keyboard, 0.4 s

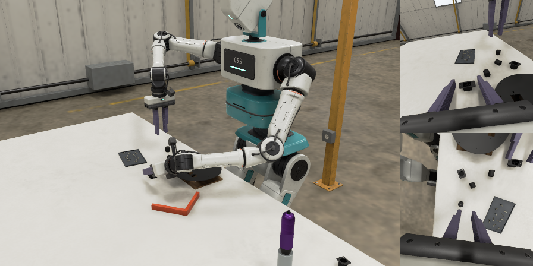R -184 644 1617, 0 100 0, -83 0 -56, 30. L -194 709 1368, -51 46 73, 82 0 57, 63. Base. Camera 751, -1 38 93, 100 2 0

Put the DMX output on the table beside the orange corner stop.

L> d37 r33 s39 k5 e3 j2 x16
